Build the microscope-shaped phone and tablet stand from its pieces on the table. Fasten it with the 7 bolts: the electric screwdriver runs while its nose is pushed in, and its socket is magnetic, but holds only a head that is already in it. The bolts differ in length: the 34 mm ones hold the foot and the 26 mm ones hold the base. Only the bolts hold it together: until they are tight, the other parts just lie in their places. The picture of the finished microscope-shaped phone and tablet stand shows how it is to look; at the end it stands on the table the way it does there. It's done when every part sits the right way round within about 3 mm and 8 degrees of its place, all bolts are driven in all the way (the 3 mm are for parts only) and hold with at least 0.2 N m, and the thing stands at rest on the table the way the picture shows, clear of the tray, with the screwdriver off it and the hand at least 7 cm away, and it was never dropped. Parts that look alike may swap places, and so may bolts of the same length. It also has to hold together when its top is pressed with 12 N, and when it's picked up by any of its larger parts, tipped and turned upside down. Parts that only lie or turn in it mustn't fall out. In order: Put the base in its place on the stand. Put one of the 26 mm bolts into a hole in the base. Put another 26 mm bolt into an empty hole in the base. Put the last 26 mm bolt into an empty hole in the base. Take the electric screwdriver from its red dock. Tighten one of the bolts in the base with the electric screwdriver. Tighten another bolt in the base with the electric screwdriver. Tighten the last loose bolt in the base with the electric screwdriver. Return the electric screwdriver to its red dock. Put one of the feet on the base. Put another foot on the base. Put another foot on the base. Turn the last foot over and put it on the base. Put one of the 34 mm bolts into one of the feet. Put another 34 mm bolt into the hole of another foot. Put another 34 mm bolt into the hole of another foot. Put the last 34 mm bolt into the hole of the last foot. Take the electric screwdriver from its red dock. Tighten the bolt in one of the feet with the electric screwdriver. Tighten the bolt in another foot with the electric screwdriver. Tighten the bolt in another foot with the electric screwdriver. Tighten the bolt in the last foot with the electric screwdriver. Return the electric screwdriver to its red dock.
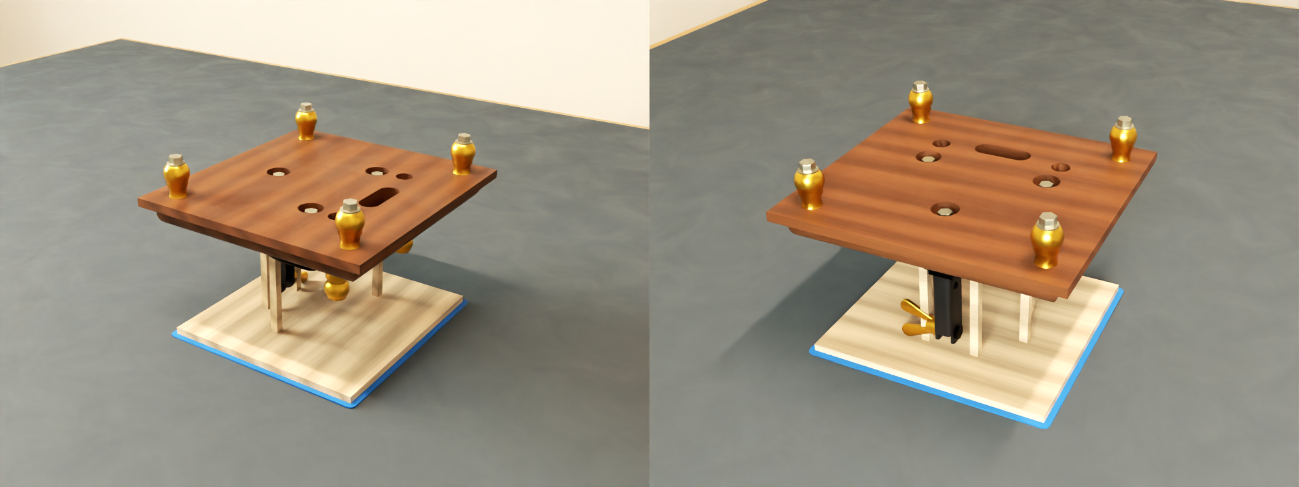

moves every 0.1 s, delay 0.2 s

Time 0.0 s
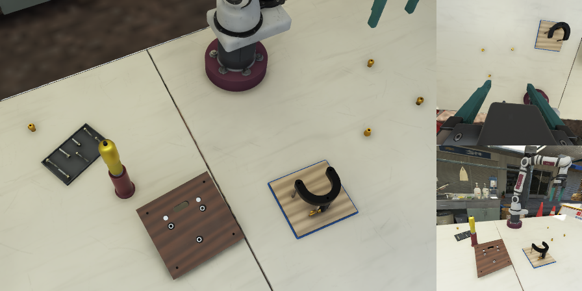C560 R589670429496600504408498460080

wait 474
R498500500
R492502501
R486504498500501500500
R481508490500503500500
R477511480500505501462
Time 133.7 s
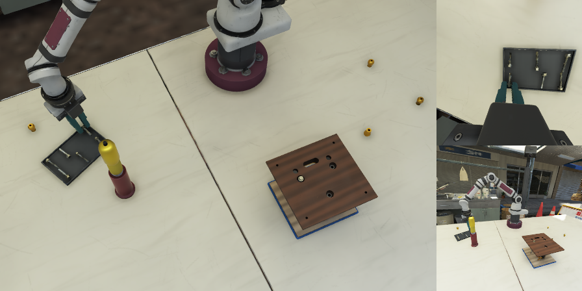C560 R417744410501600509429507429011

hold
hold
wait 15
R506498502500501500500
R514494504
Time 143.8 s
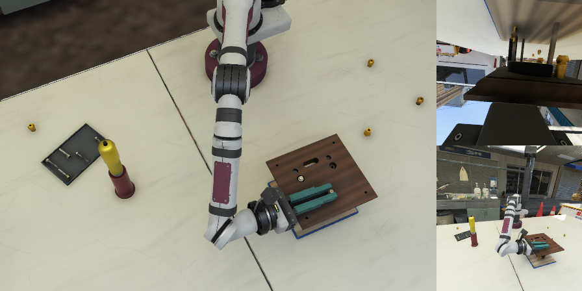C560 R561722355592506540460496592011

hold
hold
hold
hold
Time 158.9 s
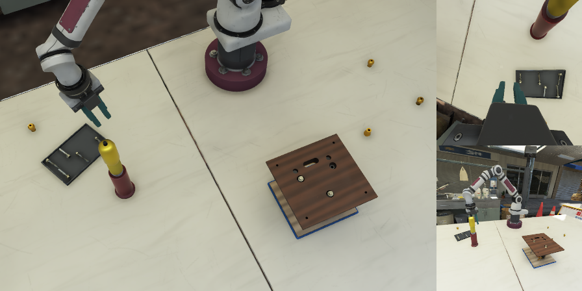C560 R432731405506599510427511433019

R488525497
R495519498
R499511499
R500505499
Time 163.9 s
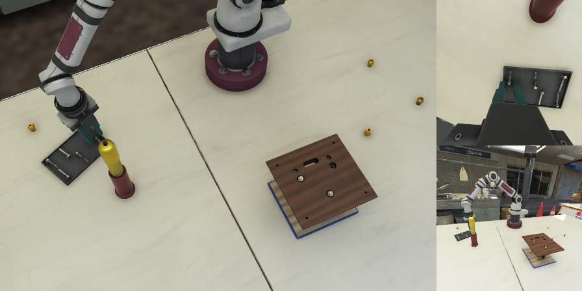C560 R425746404500600509432507427019

R500502500
R500502499
R500501499500500500481
hold
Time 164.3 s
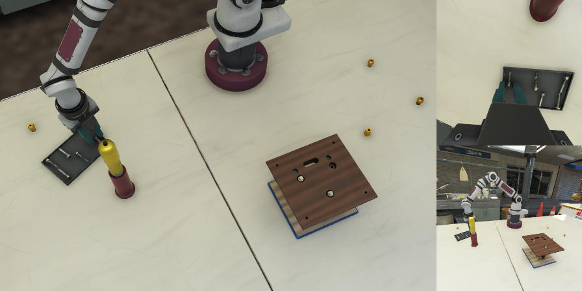C560 R425748404500600509432507427019

hold
hold
hold
R500497500
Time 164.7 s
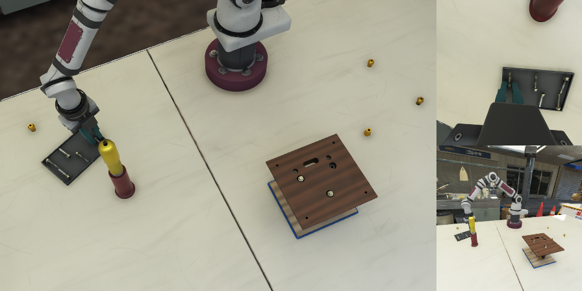C560 R425748404500600509432507427011

R500493501
R500487501
R501481500
R501484500
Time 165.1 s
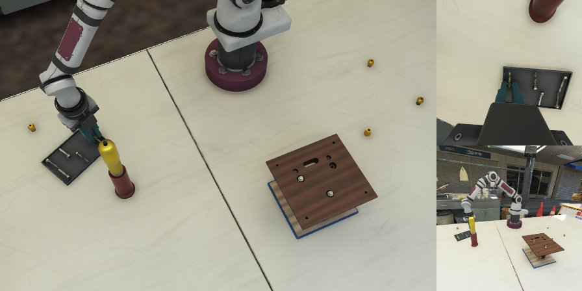C560 R425746404500600509432506427011

R501492500
hold
hold
hold
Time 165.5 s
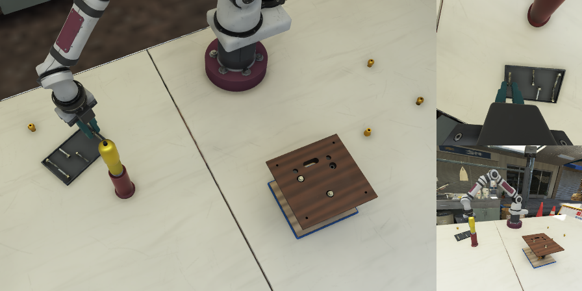C560 R425741404500600509432507427011

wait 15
R503498501
R509494504
R519488504500499501500
R529483500500496503500
R536481494500493505500
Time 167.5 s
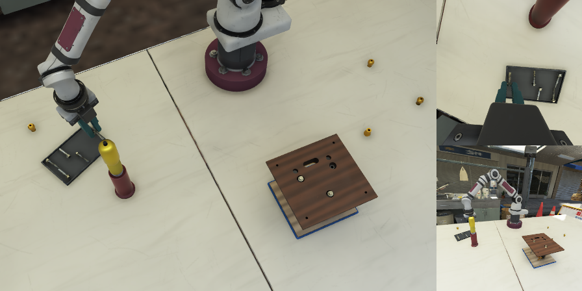C560 R426740404500600509432506427011

R541480487500490507500
R544480481500487509500
R545481477500486510500
R545481476499485511500
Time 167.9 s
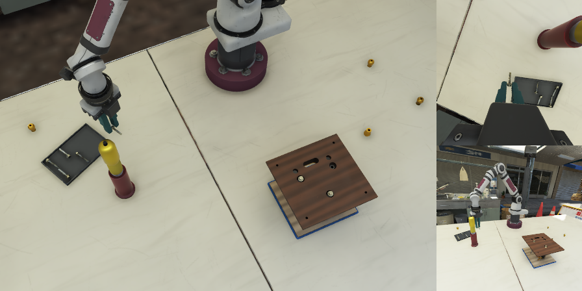C560 R440733402491599508438501421011

R545482477499485511500
R545483479499485510500
R546485481499486510500
R547486482499486510500
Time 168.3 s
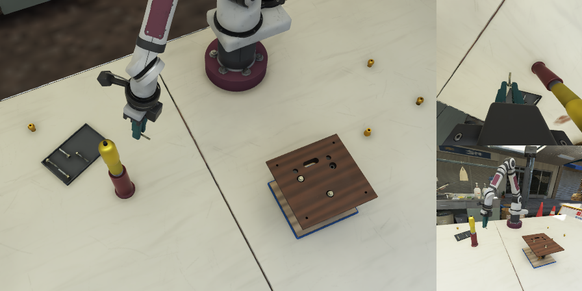C560 R458725394473596504456491411011

R548486482500485511500
R549487483500485511500
R550488485499486510500
R551489487499486510500
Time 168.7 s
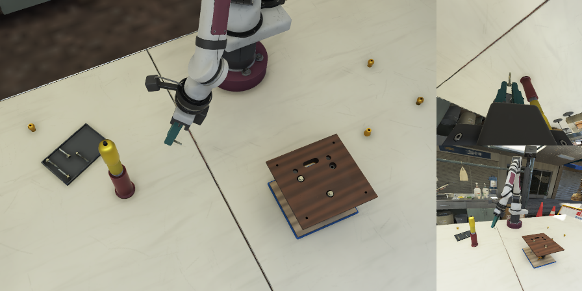C560 R477719386457590496477485404011

R552490488500485510500
R552490489500485511500
R552490492500485511500
R553492495499485511500
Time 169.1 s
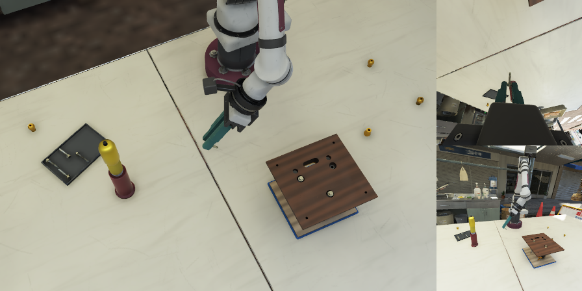C560 R497714381445582485500482402011

R553495496499485511500
R554497496500486511500
R554497495500486511500
R554498495500485511500
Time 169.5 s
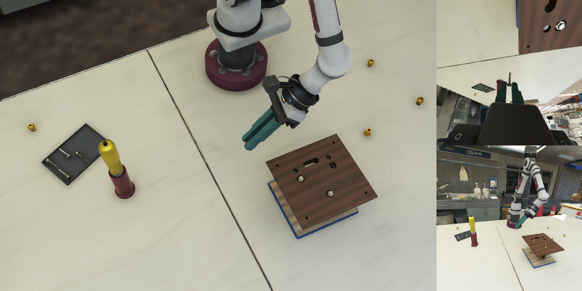C560 R518711379436572472523483404011

R554500496500485511500
R553502495499486510500
R551505492499488508500
R543508489500491506500
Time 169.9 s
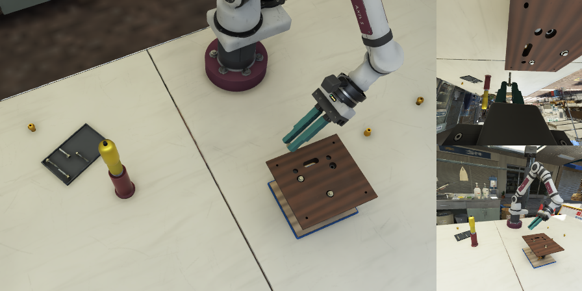C560 R540710378432561459544489411011

R531510487500495504500
R519511487
R511512489500498500500
R506512493
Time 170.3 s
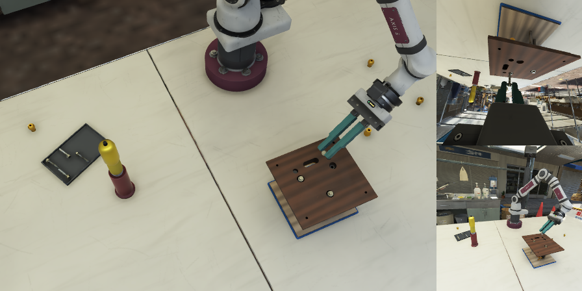C560 R557713374432554451555494417011

R503510497
R501507500
hold
R500501500
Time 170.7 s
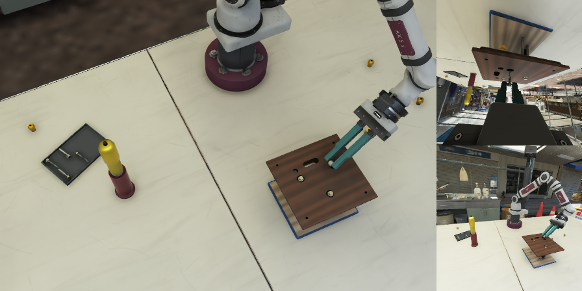C560 R560717371432554449557494418011

hold
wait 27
R500501500
R501502501500500501500
R501503501
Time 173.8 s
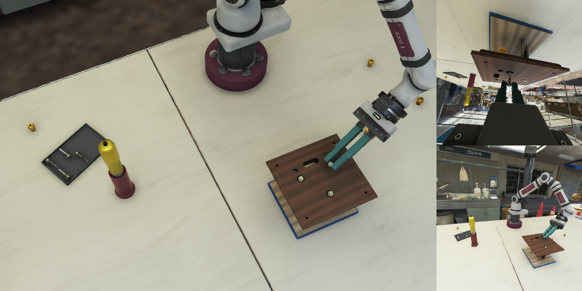C560 R560718371433554449557494418011

hold
R500502500
R500502501
R500503501
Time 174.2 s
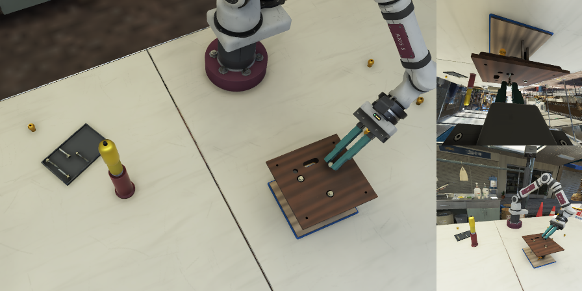C560 R560719371432553449557495418011

R500502500
R500501499499500501500
R500501500498500503500
R501500501496500506500
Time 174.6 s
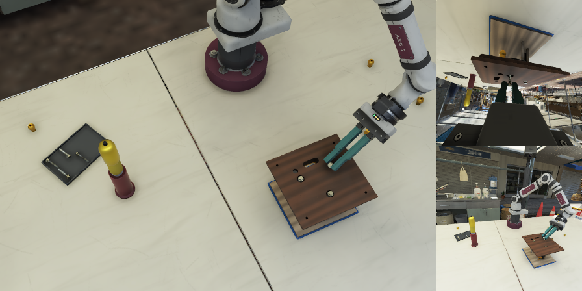C560 R560720371432553449557494418011

R501499501494500509500
R501499501492500511500
R502499502490500513500
R502499502490500514500
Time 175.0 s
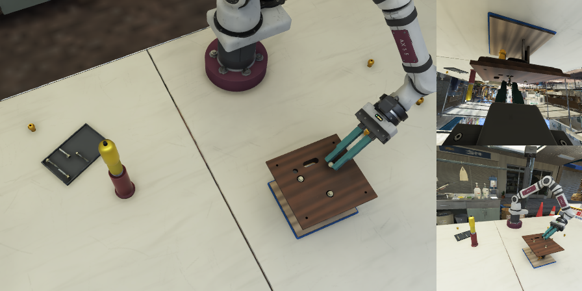C560 R560720372427543446557494418011

R502500502491500513500
R502501501491500512500
R502501501492500511500
R501502502494500509500
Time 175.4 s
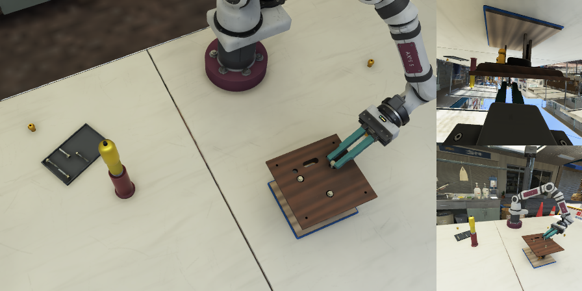C560 R561720372422522442558494419011

R501503501496499506500
R500505501497499504500
R500505500
R499505500500501501514
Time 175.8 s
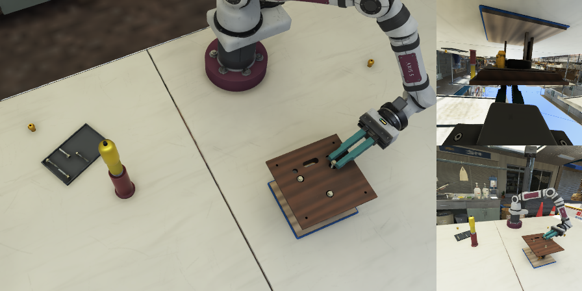C560 R562721373420508440559494420011

R499503500500501500508
hold
hold
hold
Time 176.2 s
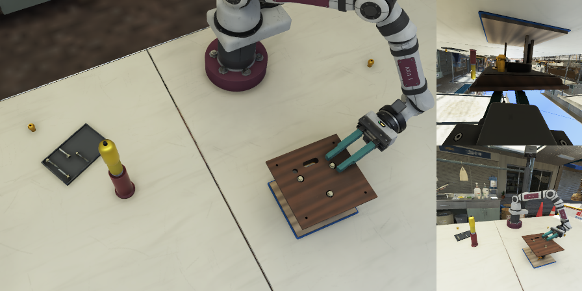C560 R562722373420507441559494420025

hold
hold
hold
hold
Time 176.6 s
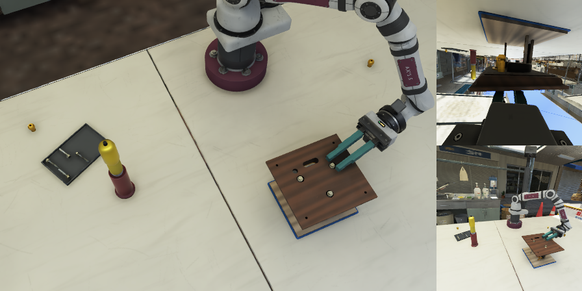C560 R562722373420507441559494420019

hold
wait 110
R501498501
R504492503
R504485503
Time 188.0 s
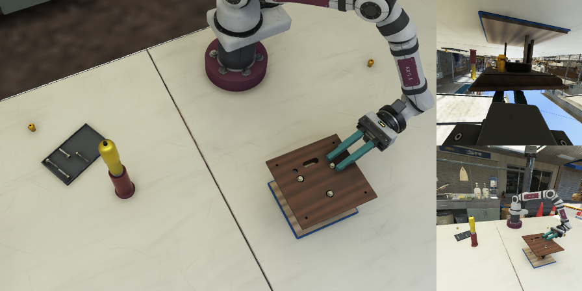C560 R562722373420507441559494420019

R495479499499504498500
R484476494498509495533
R473477488495516490500
R466480486491522486500
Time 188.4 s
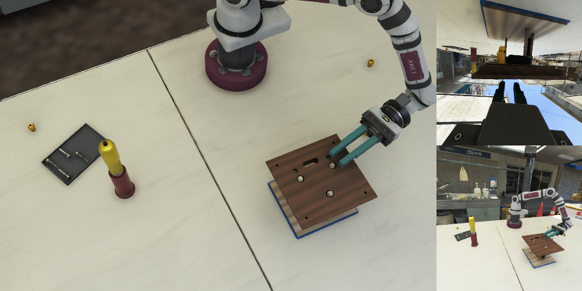C560 R562717373419507442558493419019

R461484486488526483500
R460487488487527481500
R460489490486527481500
R461491492485527482500
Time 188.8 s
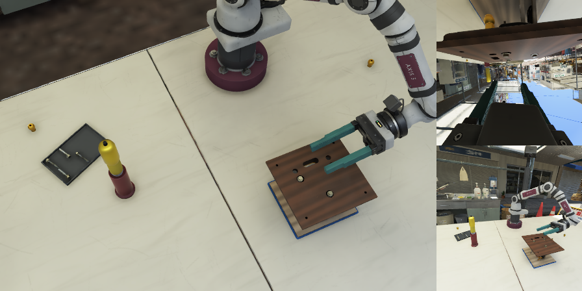C560 R549709368408519466529475408052

R461492493484528483500
R461493493484527484500
R462493495483527485500
R463493497482527485500
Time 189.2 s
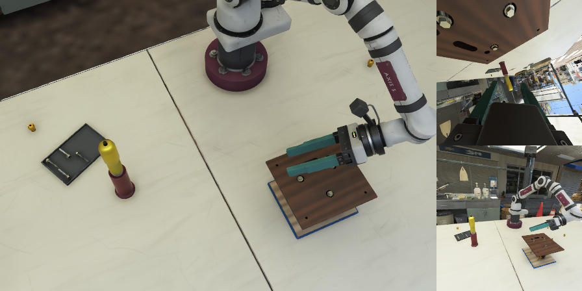C560 R534705364408540496484454413052

R462495499482528486500
R461496500481527487500
R460496501481527488500
R460496501480527488500
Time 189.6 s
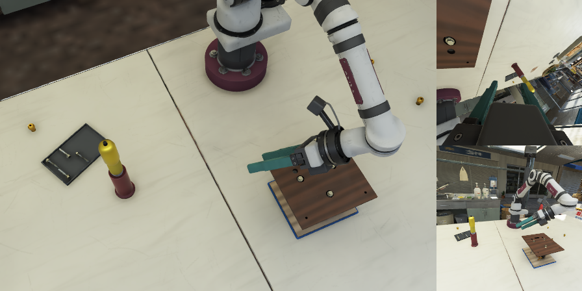C560 R518702362422561517443443441052

R460496502480527489500
R461496503479527490500
R462496504479527491500
R462497505479527492500
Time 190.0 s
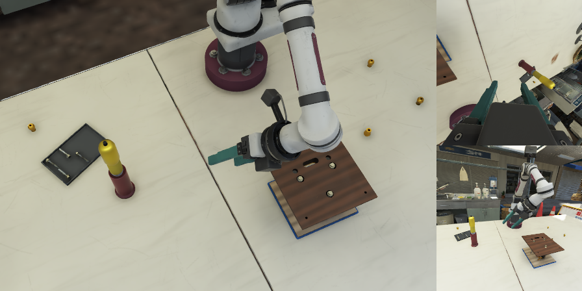C560 R501700362443579524418445485052

R462498506478528493500
R462499506477528494500
R462498506477527495500
R461498508478527496500
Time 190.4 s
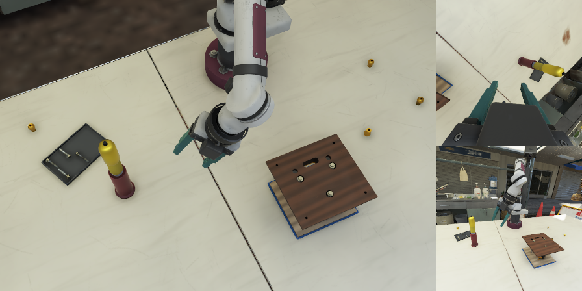C560 R485699363462591516415459534052

R459499511478527497500
R458502513478527498500
R457507515482525500500
R458514513487521501500
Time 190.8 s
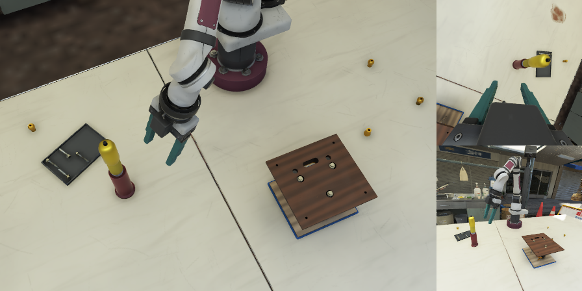C560 R468698367472596498435482574052

R464521504493512501500
R471523496
R478518492500501501500
R485512492
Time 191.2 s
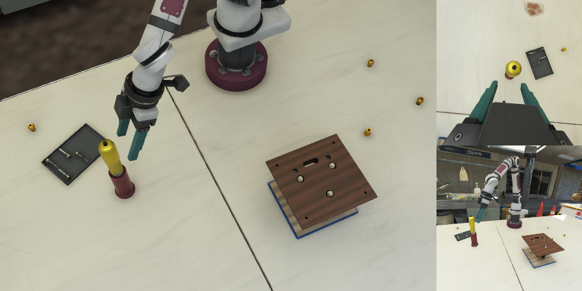C560 R451703371471595487460500592052

R493506495
R498502498
hold
hold
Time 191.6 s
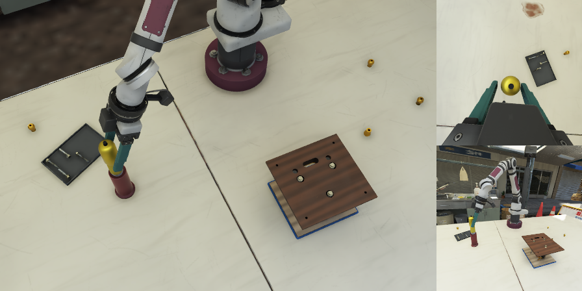C560 R444709368470595487461500592052

hold
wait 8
R498501499
R496502498
R495503497
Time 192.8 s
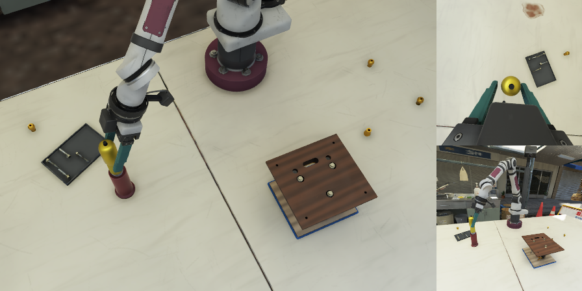C560 R444709368470595487460500592052

R495504497
R496503498
R497502499
R498501500
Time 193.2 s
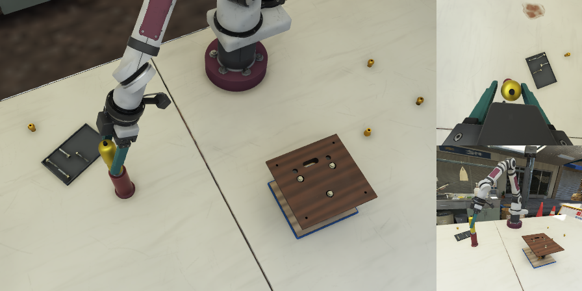C560 R443710367470595488460500592052

R499501500
hold
hold
R500500500500500500460
